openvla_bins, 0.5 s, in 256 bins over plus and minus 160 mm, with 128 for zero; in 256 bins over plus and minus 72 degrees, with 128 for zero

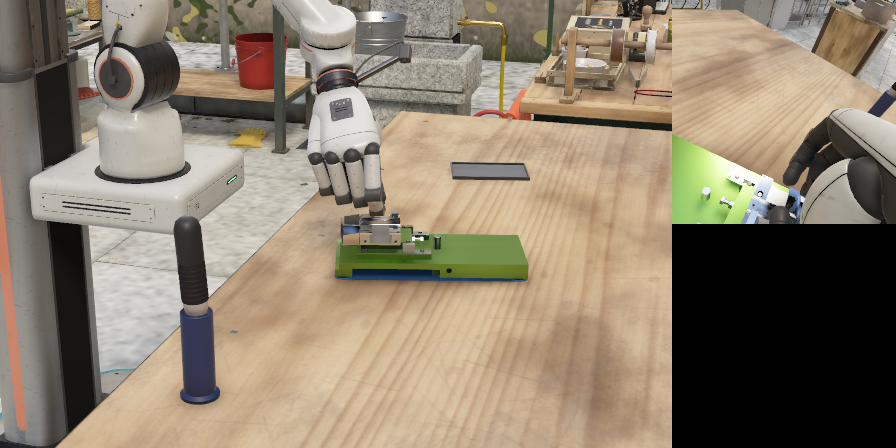R 66 -19 1708, 25 91 33, -4 35 -94, 14, tips 24 41 154, 24 92 157, 9 61 105, -14 57 94, -31 55 85. Base. Camera 1415, 0 -94 -34

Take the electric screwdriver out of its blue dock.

104 119 102 128 128 128 26 128 128 128 128 128 128 128 128 128 128 128 128 128 128 128 128 128 128
